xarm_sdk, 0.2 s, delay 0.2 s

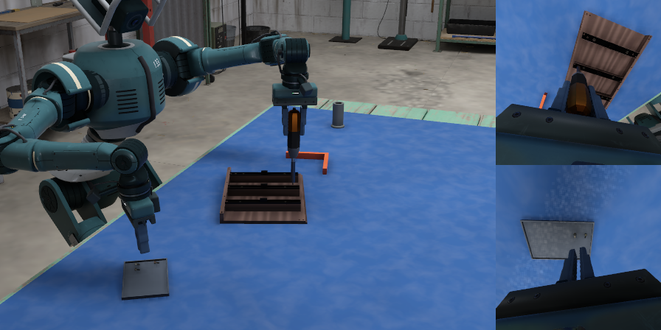R 499 -370 59, 3 5 -100, -87 48 0, 8. L 542 134 193, -1 0 -100, -75 -66 1, 32. Base. Camera 1478 -1224 747, -58 73 -37, 78 62 -1
right.set_servo_cartesian([499.3, -370.4, 59.1, -179.7, 3.6, -118.9])
right.set_gripper_position(59)
left.set_servo_cartesian([541.7, 133.9, 192.9, 179.6, 0.5, -48.9])
left.set_gripper_position(245)
base.move(0.0, 0.0, 0.0)

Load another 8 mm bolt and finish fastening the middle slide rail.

right.set_servo_cartesian([499.7, -379.8, 45.9, -180.2, 0.5, -132.0])
right.set_gripper_position(68)
left.set_servo_cartesian([541.4, 133.8, 194.0, 179.6, 0.5, -48.9])
left.set_gripper_position(1)
base.move(0.1, 0.1, 0.0)
